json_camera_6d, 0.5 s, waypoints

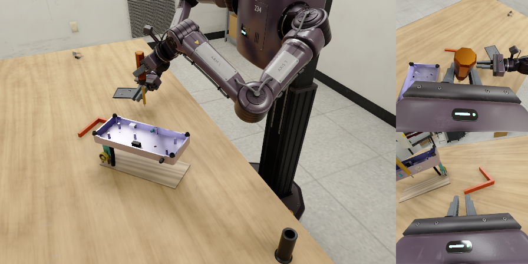R -264 -145 1336, -46 81 -37, -81 -21 55, 15. L -208 -217 1114, -71 33 63, 39 -55 73, 30. Base. Camera 782, 0 -80 -60
{"right": {"position": [-0.264, -0.145, 1.336], "rotation": [-0.369, -0.553, -0.747, -0.806, -0.210, 0.554], "gripper": 0.015}, "left": {"position": [-0.208, -0.217, 1.114], "rotation": [-0.587, -0.766, -0.262, 0.394, -0.552, 0.735], "gripper": 0.030}, "base": [0.000, 0.000, 0.000]}

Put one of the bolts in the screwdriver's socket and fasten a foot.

{"right": {"position": [-0.320, -0.189, 1.420], "rotation": [-0.810, -0.212, -0.546, -0.457, -0.354, 0.816], "gripper": 0.010}, "left": {"position": [-0.138, -0.184, 1.038], "rotation": [-0.556, -0.803, -0.213, 0.489, -0.524, 0.697], "gripper": 0.020}, "base": [0.000, 0.000, 0.000]}
